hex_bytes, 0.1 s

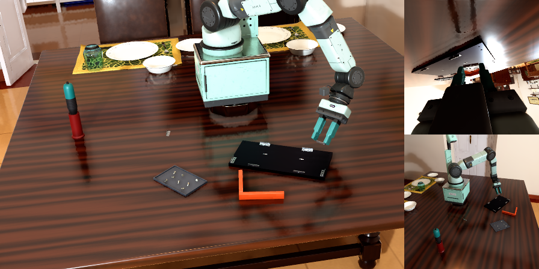R 330 883 1506, -47 73 -49, 73 1 -69, 35. Camera 947, -3 49 87, 100 6 0

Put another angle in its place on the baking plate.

80183F8867F664E7FBB68
